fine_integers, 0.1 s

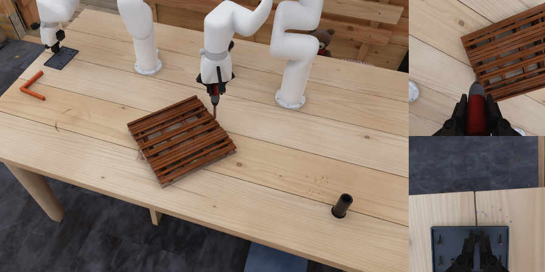R 123 -775 44, -2 -22 -98, -100 6 0, 8. L 323 77 227, 1 0 -100, 48 -88 0, 32. Camera 1209 348 1122, -59 -21 -78, -32 95 -1
12286,-77464,4381,20340,-21694,2204,800,32332,7693,22699,-30436,-7781,-186,3182

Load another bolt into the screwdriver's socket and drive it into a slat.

12264,-77424,3634,20276,-21904,2138,900,32229,7642,22194,-30432,-7785,-334,0
